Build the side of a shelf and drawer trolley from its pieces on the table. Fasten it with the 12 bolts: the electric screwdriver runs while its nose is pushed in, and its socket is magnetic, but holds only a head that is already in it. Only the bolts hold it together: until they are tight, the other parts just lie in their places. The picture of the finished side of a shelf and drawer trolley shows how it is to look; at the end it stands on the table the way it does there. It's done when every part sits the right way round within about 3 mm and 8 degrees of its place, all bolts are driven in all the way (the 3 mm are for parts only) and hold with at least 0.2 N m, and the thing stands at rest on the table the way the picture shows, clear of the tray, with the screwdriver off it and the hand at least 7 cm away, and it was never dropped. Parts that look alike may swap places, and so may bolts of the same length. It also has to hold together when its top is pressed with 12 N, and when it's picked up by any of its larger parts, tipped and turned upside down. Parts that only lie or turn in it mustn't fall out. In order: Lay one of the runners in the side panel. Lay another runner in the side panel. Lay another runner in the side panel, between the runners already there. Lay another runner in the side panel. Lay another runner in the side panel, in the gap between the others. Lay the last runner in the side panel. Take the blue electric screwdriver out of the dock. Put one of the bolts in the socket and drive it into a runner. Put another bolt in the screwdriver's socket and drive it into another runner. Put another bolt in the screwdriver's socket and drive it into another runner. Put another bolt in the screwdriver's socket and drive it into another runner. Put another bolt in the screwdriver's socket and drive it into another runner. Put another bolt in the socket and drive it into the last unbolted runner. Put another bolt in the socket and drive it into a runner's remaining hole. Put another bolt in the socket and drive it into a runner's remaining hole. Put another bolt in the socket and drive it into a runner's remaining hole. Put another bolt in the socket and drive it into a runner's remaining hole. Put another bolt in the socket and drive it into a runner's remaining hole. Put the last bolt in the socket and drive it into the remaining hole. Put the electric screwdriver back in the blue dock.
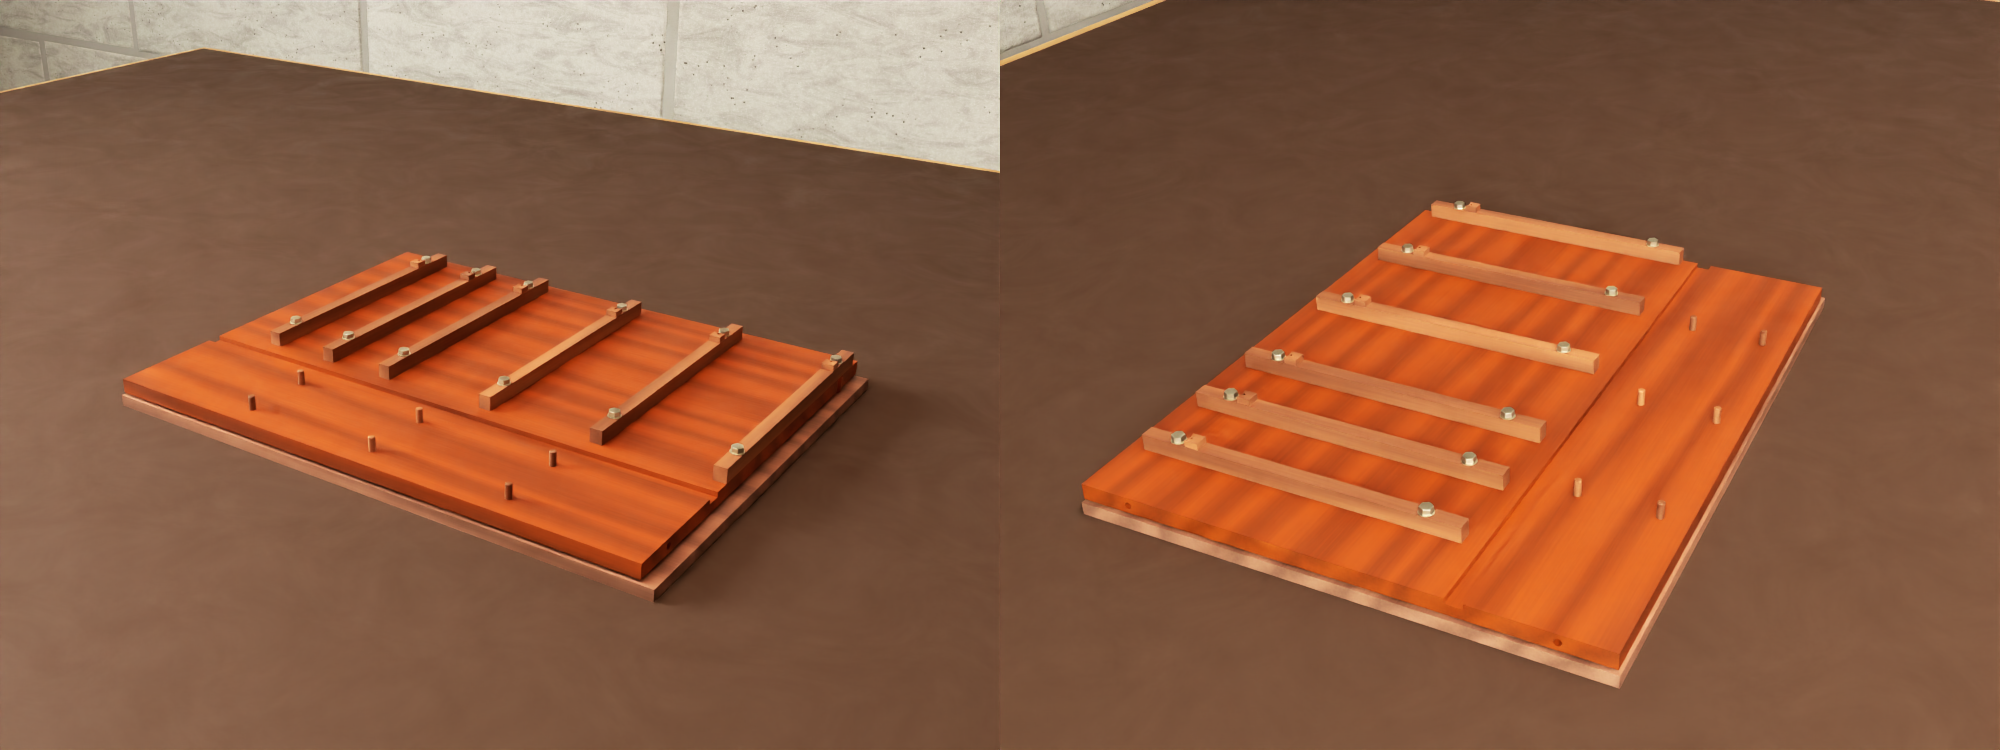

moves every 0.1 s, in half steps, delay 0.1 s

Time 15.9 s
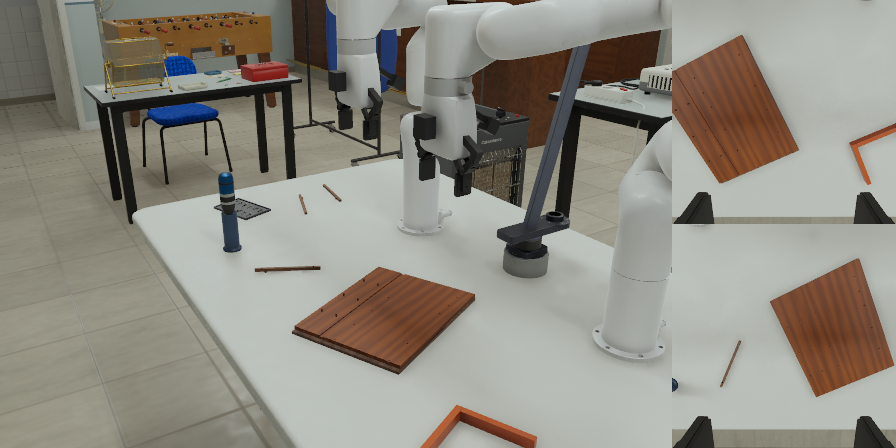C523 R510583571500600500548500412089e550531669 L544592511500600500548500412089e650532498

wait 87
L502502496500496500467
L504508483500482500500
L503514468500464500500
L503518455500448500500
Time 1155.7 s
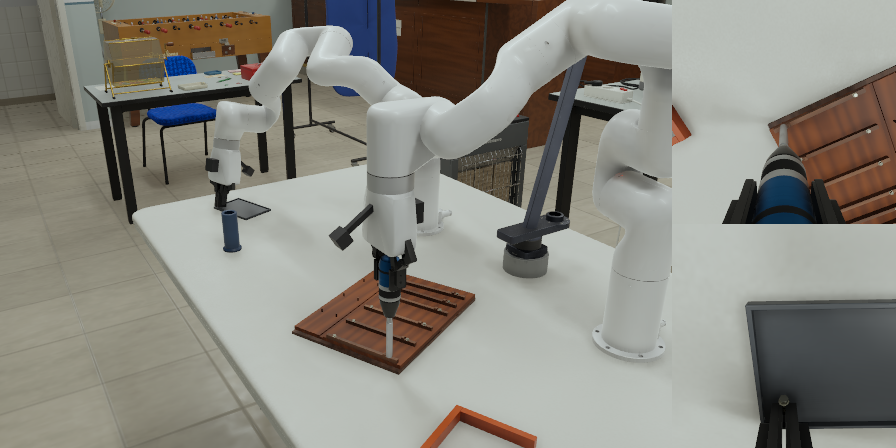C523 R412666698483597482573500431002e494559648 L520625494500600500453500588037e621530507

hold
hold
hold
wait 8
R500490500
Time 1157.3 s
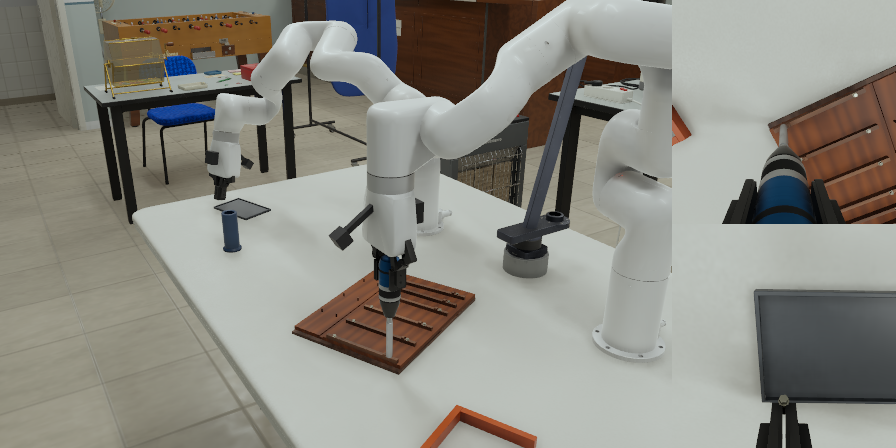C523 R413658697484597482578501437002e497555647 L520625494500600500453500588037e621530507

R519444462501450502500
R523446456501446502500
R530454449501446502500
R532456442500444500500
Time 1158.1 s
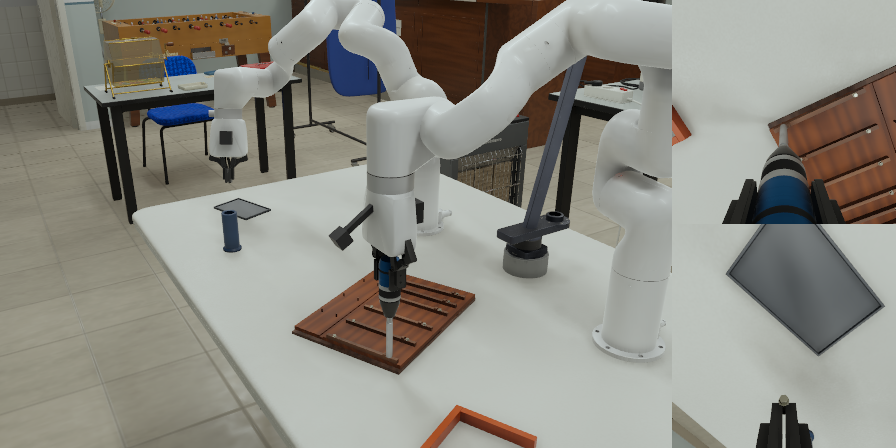C523 R424639676497597475600505507002e513541646 L520625494500600500453500588037e621530507

R531464451495446504500
R532466448494446505500
R531468441493446504500
R528472438493446504500
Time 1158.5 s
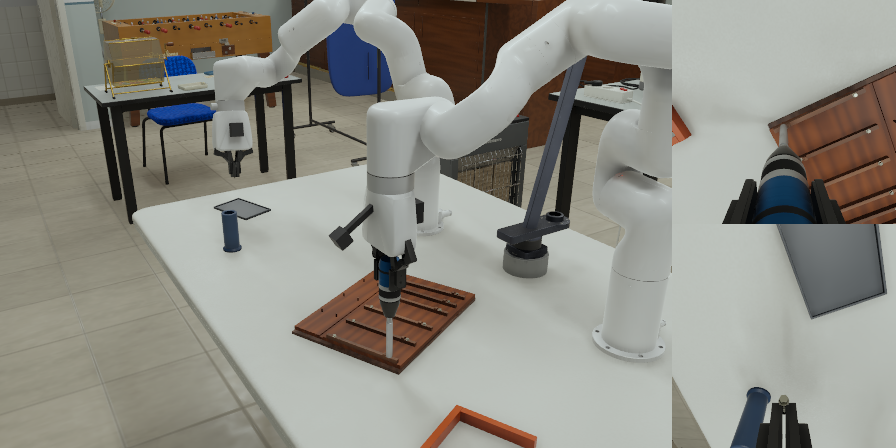C523 R430632665504596472588510546002e521536648 L520625494500600500453500588037e621530507

R529474437491444505500
R534484436490444506500
R538490434488446508500
R537492436488448508500
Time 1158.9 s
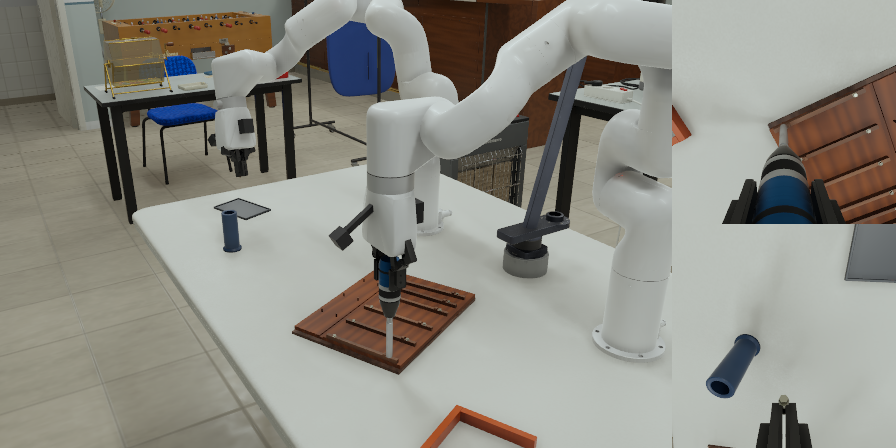C523 R438627650512594468558519579002e529533649 L520625494500600500453500588037e621530507

R537498436488448508500
R537502433487446509500
R535502437485446508500
R534500436484448509500
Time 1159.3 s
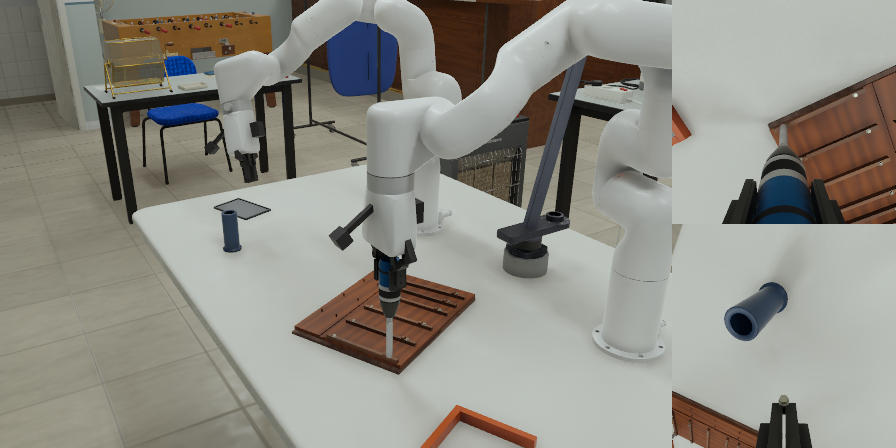C523 R444627638518592466527528592002e533532650 L520625494500600500453500588037e621530507

R534498430484448509500
R532496434482450510500
R535496431482448510500
R538498432481450512500
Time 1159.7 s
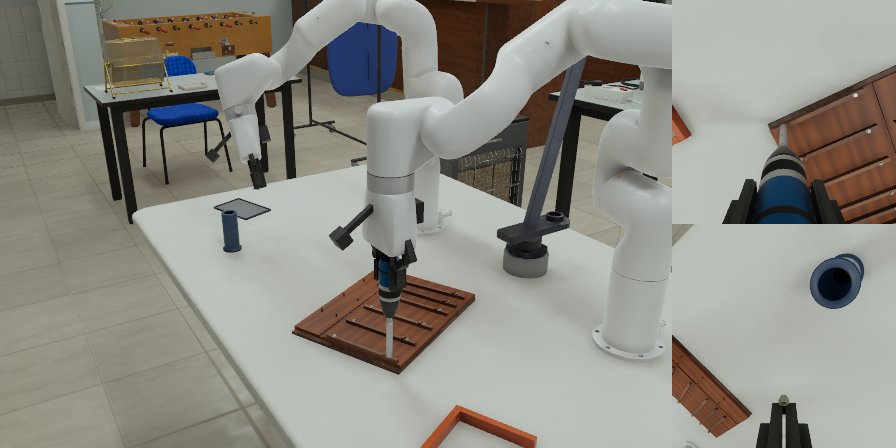C523 R451627623525590463489540591002e535531649 L520625494500600500453500588037e621530507

R537496430479450513500
R535504437478450511500
R535510440478450511500
R538518440478452511500
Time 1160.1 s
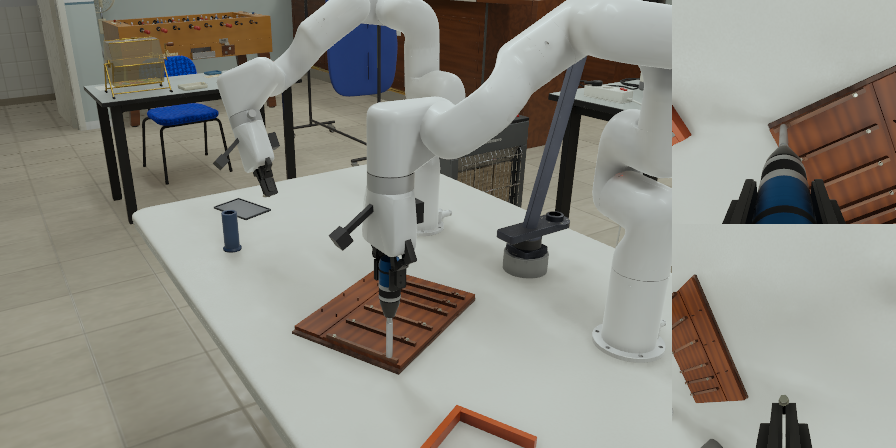C523 R460627607533586461449551569002e537531648 L520625494500600500453500588037e621530507

R535518440477454513500
R537520436475452514500
R535524437475452514500
R534524438475454514500
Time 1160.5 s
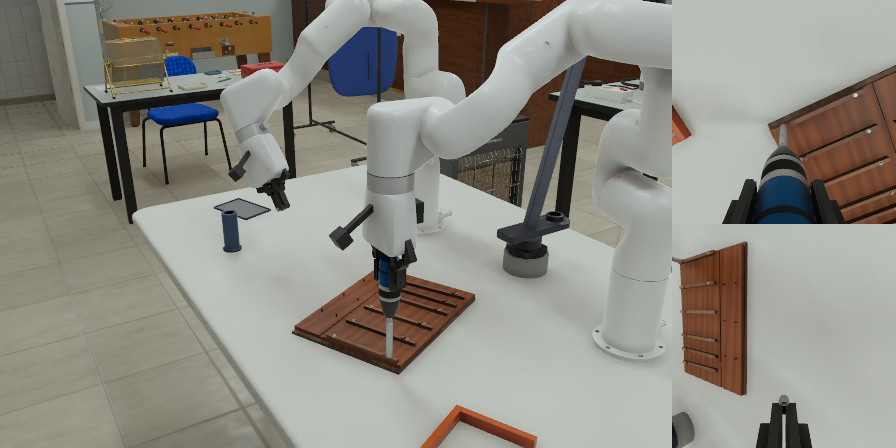C523 R467631596537583458427554542002e536531646 L520625494500600500453500588037e621530507

R535524437474454515500
R532520440472456517500
R533522441471456515500
R535524437471454515500
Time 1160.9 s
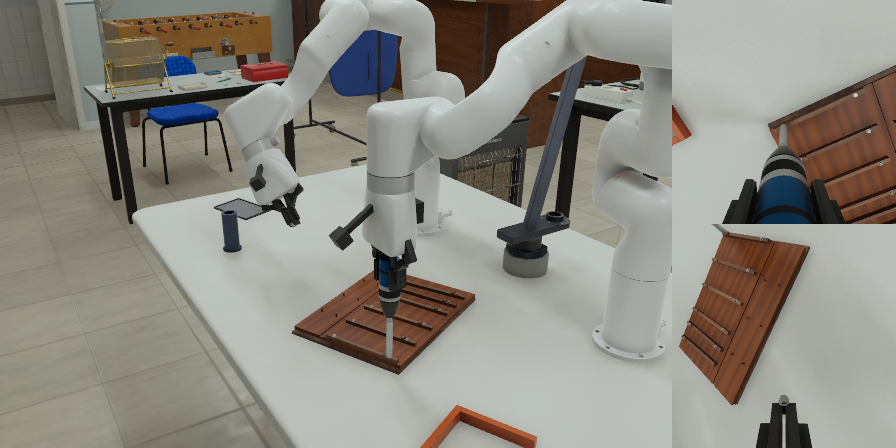C523 R474636582543579456413549504002e534532642 L520625494500600500453500588037e621530507

R534522436471456515500
R535524434469458516500
R534524436466458516500e488512468
R534524438468460518500
